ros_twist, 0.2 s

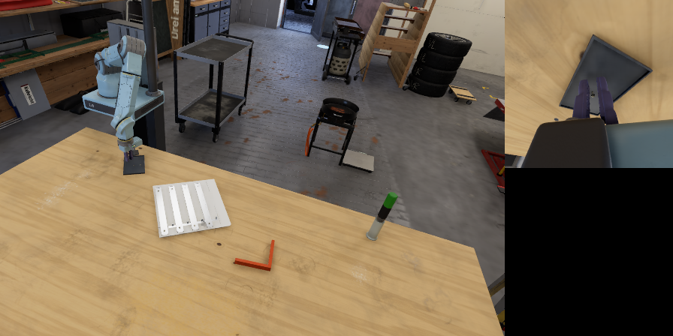R 416 348 789, 0 0 -100, -97 25 0, 11. Base. Camera 1416 1210 1691, -79 -19 -58, -32 94 12

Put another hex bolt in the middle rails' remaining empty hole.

twist: {linear: {x: 0.026, y: 0.063, z: 0.000}, angular: {x: -0.24, y: 0.04, z: 0.00}}
gripper: {position: 0.011}
cmd_vel: {linear: {x: 0.000, y: 0.000}, angular: {z: 0.00}}
